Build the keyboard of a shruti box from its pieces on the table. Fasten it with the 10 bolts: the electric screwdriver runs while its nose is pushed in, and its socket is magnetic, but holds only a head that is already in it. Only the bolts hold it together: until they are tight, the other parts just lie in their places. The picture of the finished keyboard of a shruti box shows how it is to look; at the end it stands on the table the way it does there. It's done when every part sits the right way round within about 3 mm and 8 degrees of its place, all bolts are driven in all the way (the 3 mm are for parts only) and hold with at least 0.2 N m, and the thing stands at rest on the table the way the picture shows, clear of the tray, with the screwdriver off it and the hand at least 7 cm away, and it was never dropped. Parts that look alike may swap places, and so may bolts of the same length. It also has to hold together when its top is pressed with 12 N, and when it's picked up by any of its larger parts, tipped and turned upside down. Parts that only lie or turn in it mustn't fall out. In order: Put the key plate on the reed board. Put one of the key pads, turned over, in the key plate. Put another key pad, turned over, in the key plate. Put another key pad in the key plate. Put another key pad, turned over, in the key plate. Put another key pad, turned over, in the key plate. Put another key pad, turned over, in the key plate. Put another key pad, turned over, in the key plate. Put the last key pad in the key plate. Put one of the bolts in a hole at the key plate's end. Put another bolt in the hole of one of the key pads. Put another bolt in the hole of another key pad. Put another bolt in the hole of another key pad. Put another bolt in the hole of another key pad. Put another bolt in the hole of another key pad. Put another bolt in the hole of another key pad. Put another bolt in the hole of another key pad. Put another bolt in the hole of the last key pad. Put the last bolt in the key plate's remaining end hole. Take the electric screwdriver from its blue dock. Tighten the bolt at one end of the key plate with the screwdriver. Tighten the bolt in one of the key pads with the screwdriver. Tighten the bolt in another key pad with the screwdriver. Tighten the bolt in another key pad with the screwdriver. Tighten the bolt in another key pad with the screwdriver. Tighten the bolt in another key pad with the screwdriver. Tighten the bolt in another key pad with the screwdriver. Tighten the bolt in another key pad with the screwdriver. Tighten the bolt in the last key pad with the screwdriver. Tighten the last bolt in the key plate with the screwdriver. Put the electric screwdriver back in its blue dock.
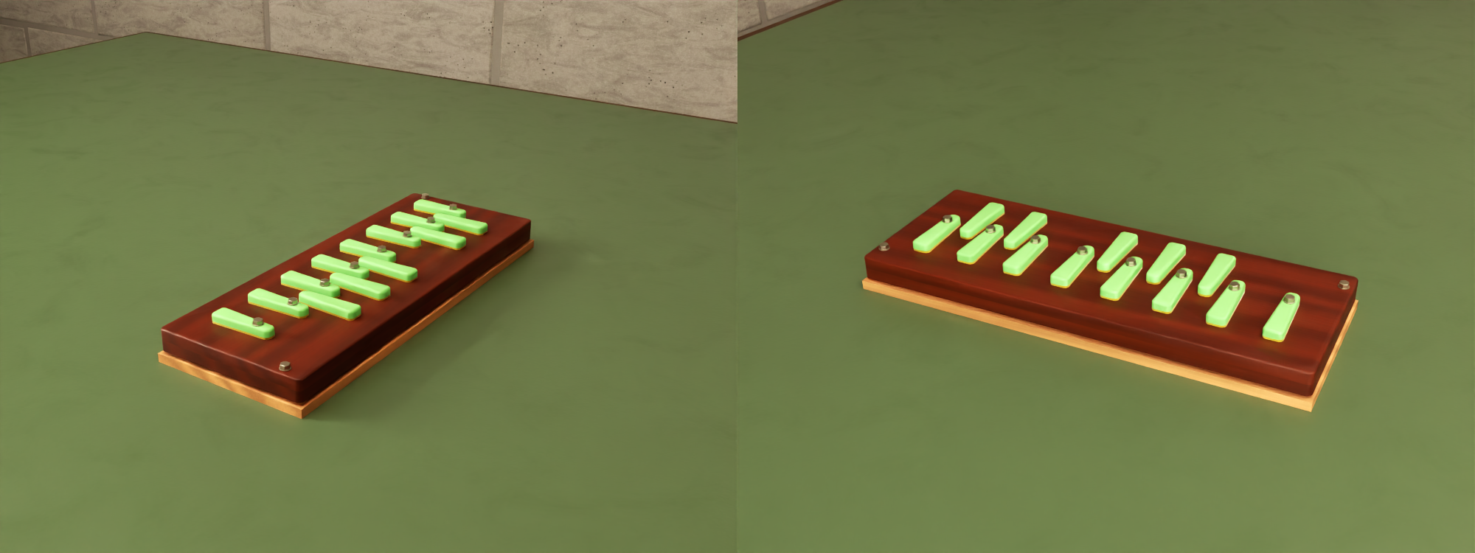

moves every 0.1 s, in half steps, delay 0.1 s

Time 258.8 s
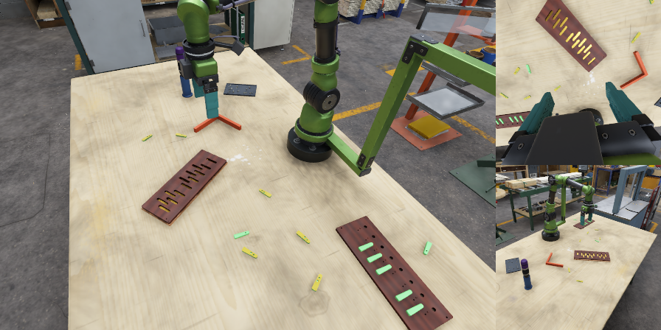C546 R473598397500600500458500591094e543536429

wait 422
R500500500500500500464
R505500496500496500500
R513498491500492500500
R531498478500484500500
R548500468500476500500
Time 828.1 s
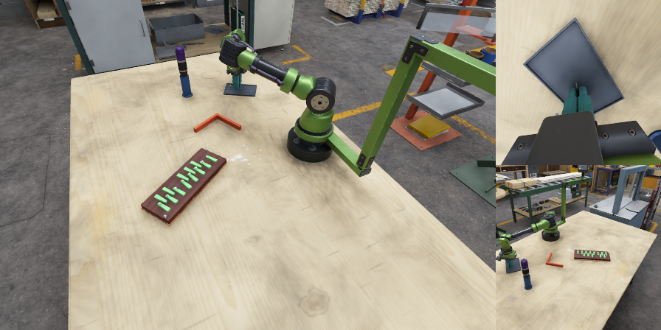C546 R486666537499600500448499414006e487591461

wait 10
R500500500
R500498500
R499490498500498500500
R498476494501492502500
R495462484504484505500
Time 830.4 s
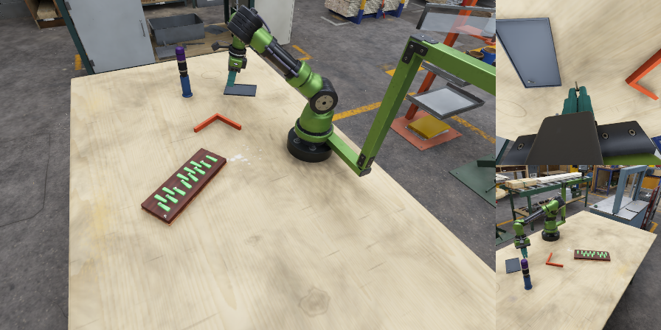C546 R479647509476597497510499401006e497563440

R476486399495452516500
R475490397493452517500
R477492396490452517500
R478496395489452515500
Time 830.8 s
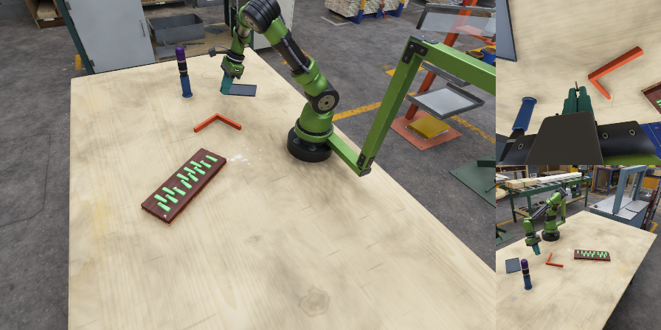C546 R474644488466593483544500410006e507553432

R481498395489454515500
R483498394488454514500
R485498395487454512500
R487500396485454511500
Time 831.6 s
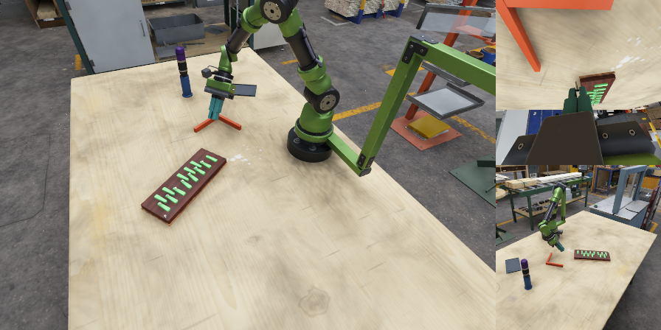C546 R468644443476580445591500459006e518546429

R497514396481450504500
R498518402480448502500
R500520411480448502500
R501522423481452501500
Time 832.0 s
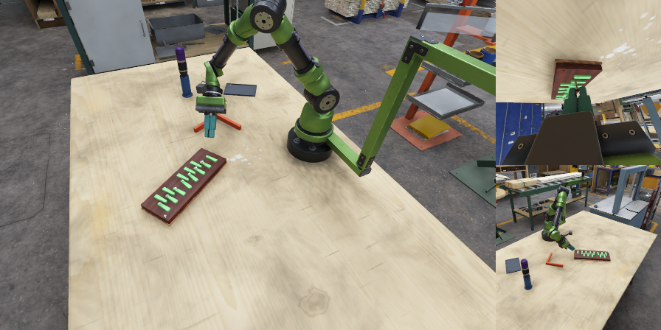C546 R467648419501569428600499501006e509552426

R501524440483460500500
R500522458487470499500
R501516477492482499500
R500510490496490498500
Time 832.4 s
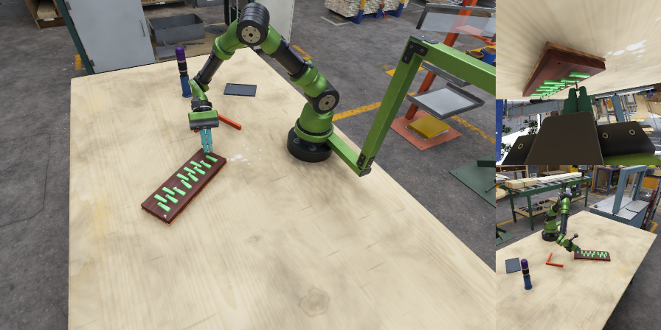C546 R467652409518562424597500523006e502558426

hold
R500502500
hold
hold
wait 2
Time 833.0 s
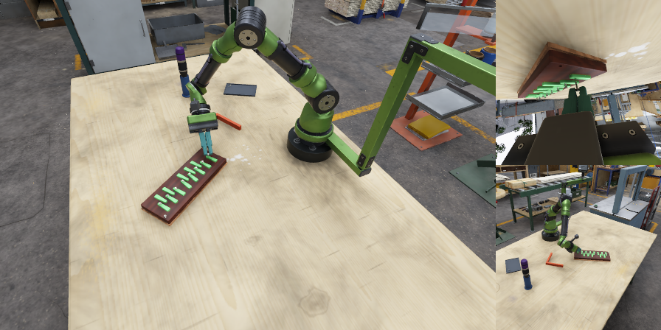C546 R467653409520561424597500526006e501560426

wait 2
R500500500501500502500
R500502500
R500506500501500502500
R501508502
hold
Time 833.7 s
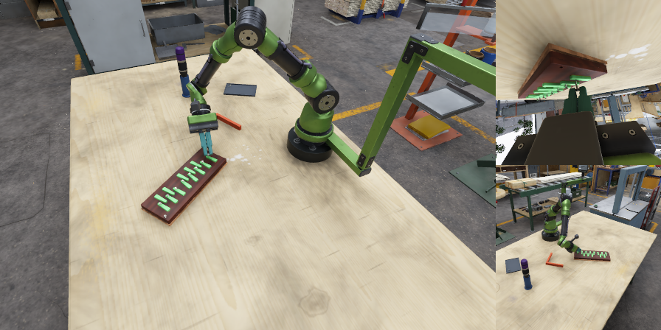C546 R468654409520562424597501526006e501560425

R500502500497500500500
R500502500494500499500
R500502500492500499500
R498502501488500497500
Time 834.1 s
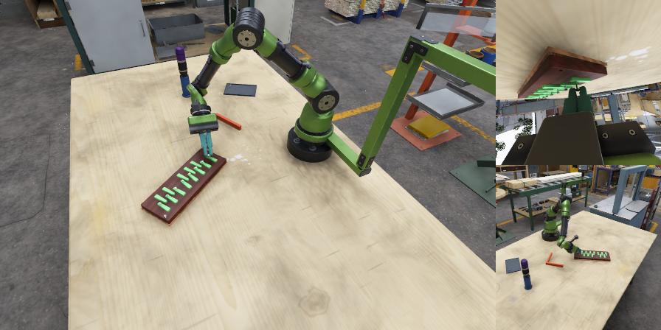C546 R468654409520560423597501526006e500561426

R500500503484500495500
R500498503481500494500
R500498503479500495500
R498498504479500495500
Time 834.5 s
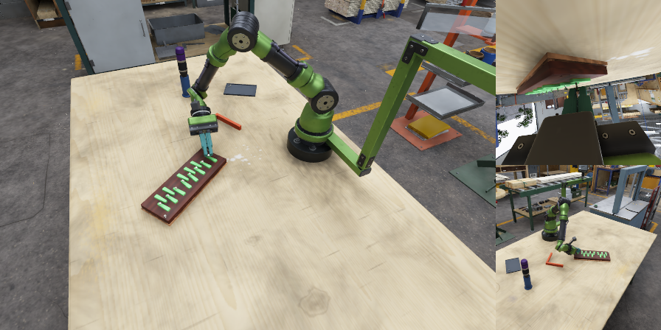C546 R467654409522549416597500526006e496564431

R499500506478500494500
R498500504479500495500
R500500503482500496500
R500500503490500497500
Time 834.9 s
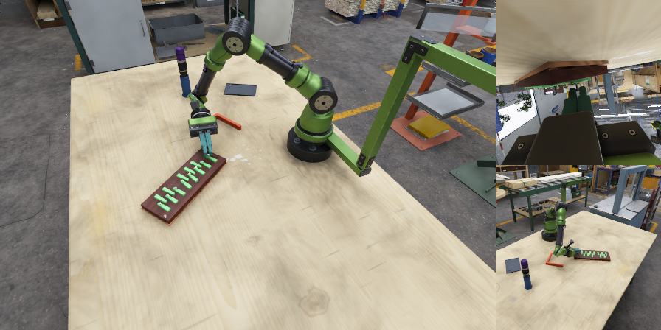C546 R467654410524535409597501526006e492570438

R500500503496500498500
R500500500
hold
hold
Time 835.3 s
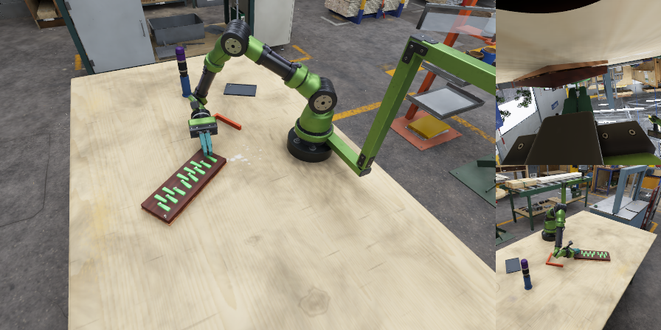C546 R467654410524532408597500526006e491572440

R500500500500500500515e507494530
R500500500500500500509
hold
hold
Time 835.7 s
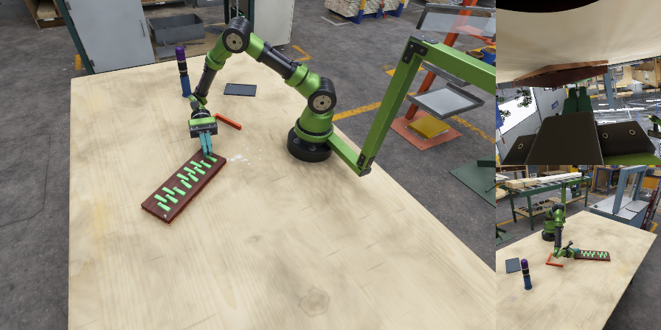C546 R467654410524532408597500526011e492571444

hold
hold
hold
hold
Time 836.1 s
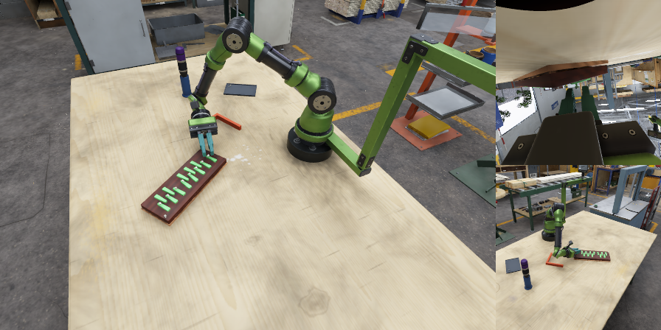C546 R467654410524532408597500526015e492571444

hold
hold
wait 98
R500498500
R500496500500500500503
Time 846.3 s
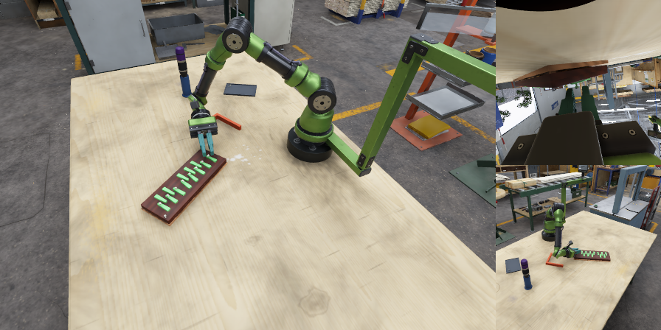C546 R467654410524532408597500526015e492571444

R499490506503502500500
R499480513507504503500
R498472528515508504500
R497466547524514505503
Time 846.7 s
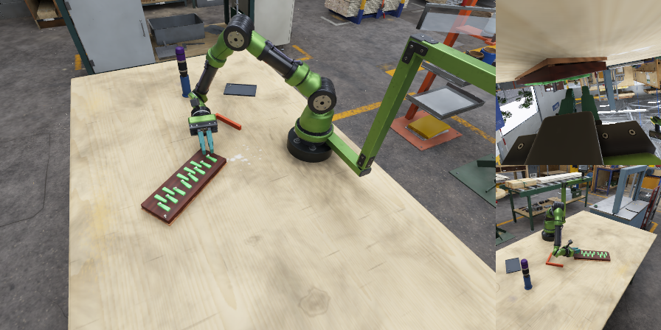C546 R467651412522535409597501524018e495566443

R495466568532518507495
R494472584538520505500
R495478592540520503500
R497484598538520502500
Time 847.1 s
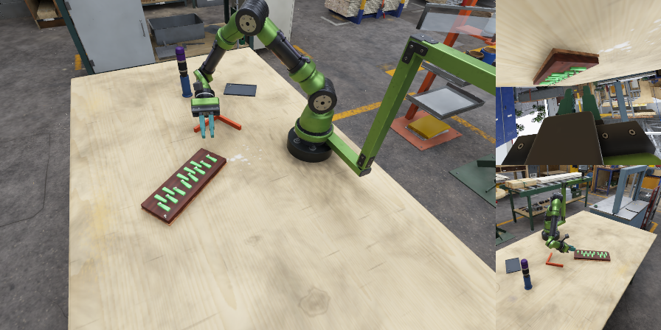C546 R466645425510554417599500512013e503557442

R499490604536520501500
R500494606536520501500
R503496606536518499500
R505498605535518497500
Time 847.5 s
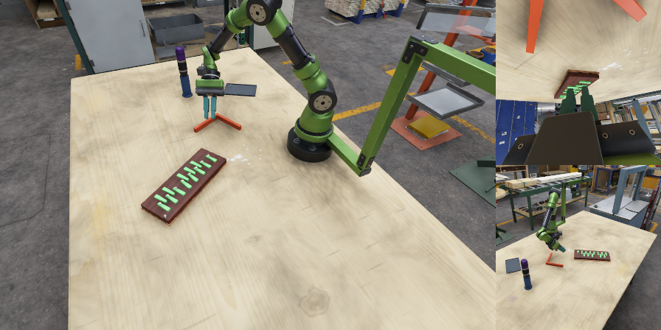C546 R466643447498575434600500497013e510551442

R506500604535518497500
R509502607534518495500
R511504608533518494500
R516506607534518493500
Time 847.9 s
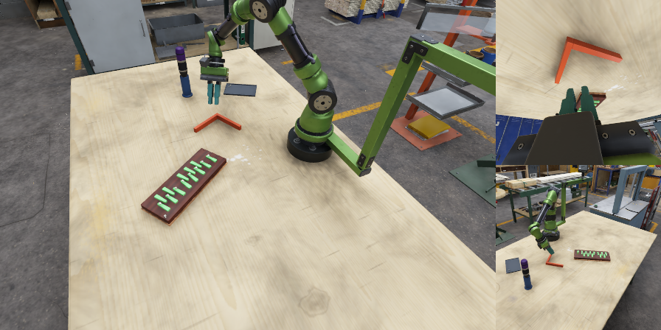C546 R467642469492589455599500484013e511550443

R516508607534518493500e482514498
R515508605535518490500
R516510607535518490500
R519512608536520489500
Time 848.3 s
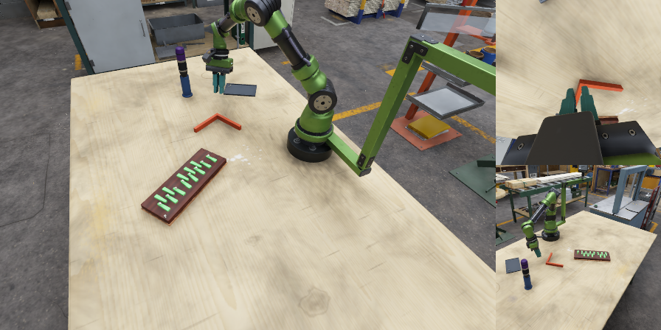C546 R471644495495598482595500469013e506554444

R520514609537520486500
R519518605537520483500
R521520604536522481500
R519524602538522480500
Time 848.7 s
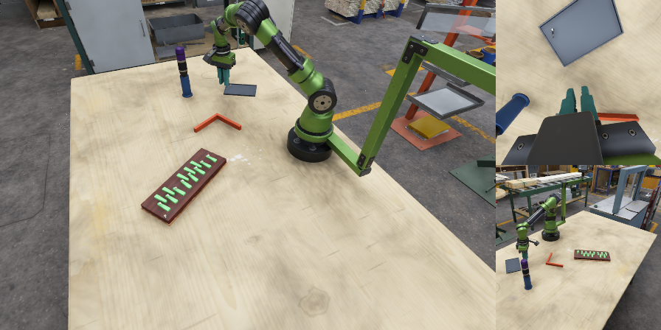C546 R474647515503600505590500457013e500560446

R519528595536522479500
R518532586536522479500
R513534569530518481500
R509536550523514484500
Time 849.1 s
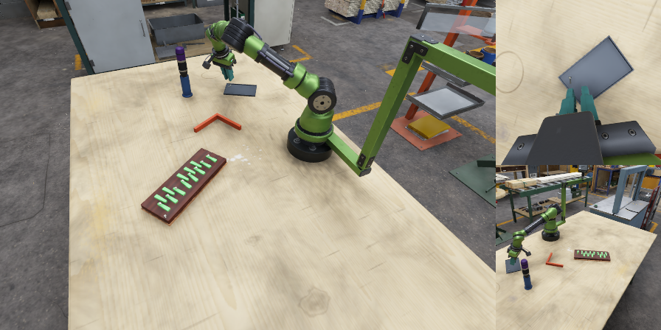C546 R479652536521593529582499443013e490575449

R505530531516510488500
R503520515511506495500
R502510506
hold
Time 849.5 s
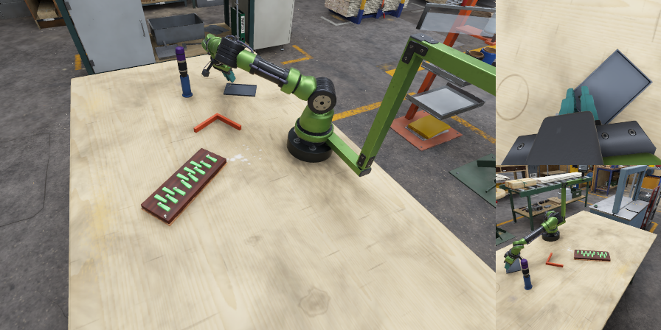C546 R480658543532587538577500436013e485587450

R500502500500500500500
hold
hold
hold
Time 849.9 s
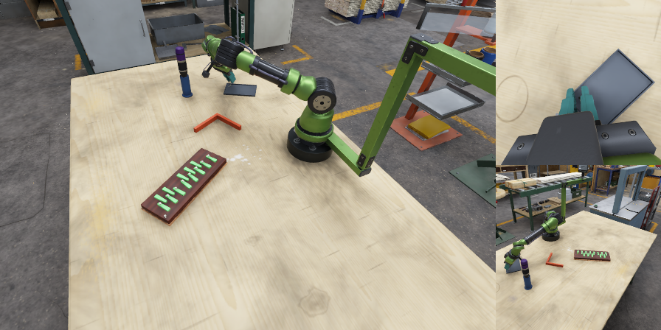C546 R480659544532587539577500436013e485587450

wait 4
R500506500
R500514503499502498500
R501518502
R500518500
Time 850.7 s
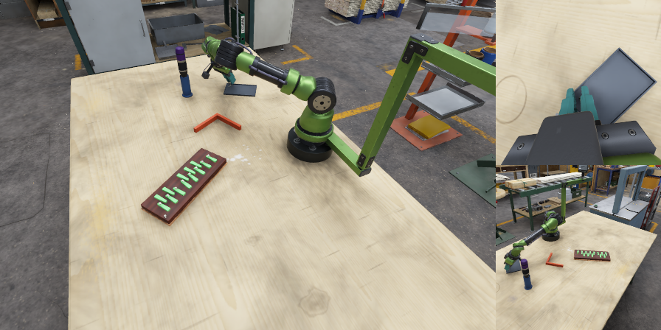C546 R480661544533587538576499435013e485588451

R499516498
R500512500
R500508500
R500504500500500500487
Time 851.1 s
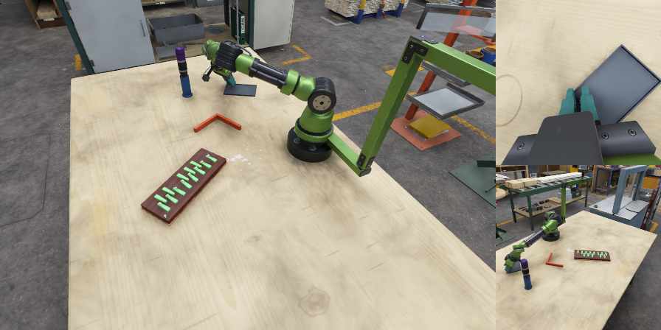C546 R480664544533587538576499435013e484590451

R500502500
hold
hold
hold
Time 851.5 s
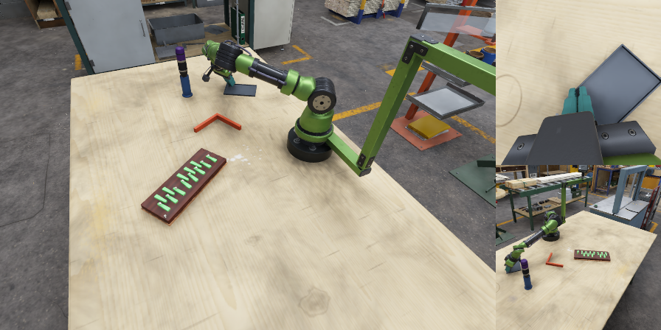C546 R480664544533587538576500435006e484590451

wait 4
Re506486508
hold
hold
hold
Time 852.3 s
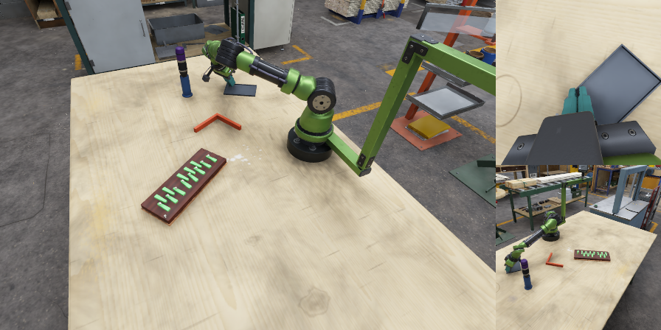C546 R480664544533587538576500435006e485588452

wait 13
R500500500
R499494498
R499482491
R496470481
R492460461
R489458444
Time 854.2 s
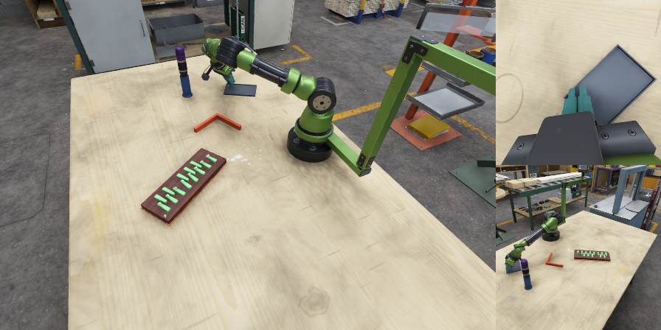C546 R480661542532587538576500435006e486586450

R485464425
R484472413
R482482404
R484490403
